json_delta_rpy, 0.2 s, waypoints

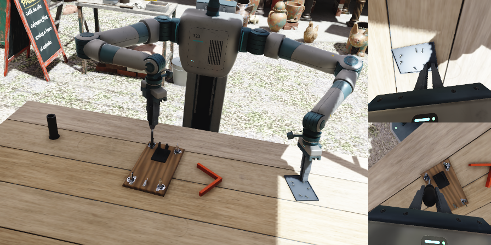R 538 -159 168, 0 0 -100, 67 74 0, 33. L 553 515 18, 14 9 -99, -95 -25 -16, 12. Base. Camera 1759 149 982, -83 -12 -54, -19 98 8

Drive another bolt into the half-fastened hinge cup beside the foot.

{"right": {"position": {"x": 0.1, "y": 1.5, "z": -2.9}, "grip": 0.18}, "left": {"position": {"x": -1.4, "y": -0.3, "z": -1.4}, "rotation": {"roll": -0.1, "pitch": 0.3, "yaw": 0.0}, "grip": 0.05}, "base": {"forward": 0.2, "left": -0.1, "turn_left": 0.0}}
